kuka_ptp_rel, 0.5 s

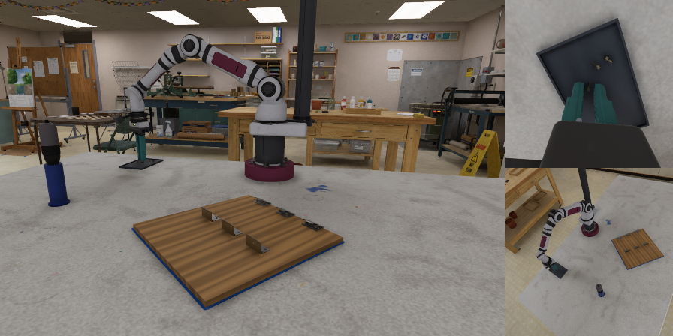R joints 94 58 71 -16 60 100, -33 -504 25, 0 1 -100, 50 86 1, 11. Camera 1015 151 295, -95 -20 -26, -21 98 2

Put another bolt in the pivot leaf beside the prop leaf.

PTP_REL {A1 0.08, A2 0.77, A3 0.16, A4 0.34, A5 -1.11, A6 0.27}
